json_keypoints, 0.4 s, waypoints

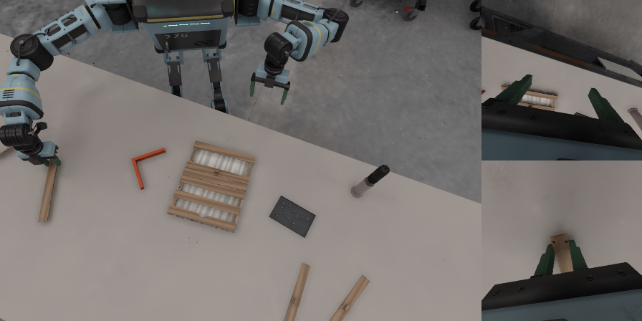R 542 -569 780, 0 0 -100, 3 100 0, 29. L 442 269 927, 19 -8 -98, 42 91 0, 110. Base. Camera 1105 26 1811, -42 10 -90, 15 99 5
{"right": {"points": [542.4, -568.5, 899.7, 541.6, -593.2, 779.7, 543.3, -544.7, 779.6]}, "left": {"points": [419.9, 279.1, 1044.9, 469.5, 327.9, 927.5, 414.8, 210.0, 927.3]}, "base": [0.0, 0.0, 0.000]}

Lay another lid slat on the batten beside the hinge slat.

{"right": {"points": [542.8, -568.8, 919.7, 542.1, -578.9, 799.7, 542.8, -559.0, 799.6]}, "left": {"points": [419.5, 278.3, 1044.9, 469.0, 327.1, 927.5, 414.4, 209.2, 927.3]}, "base": [0.1, 0.2, 0.000]}
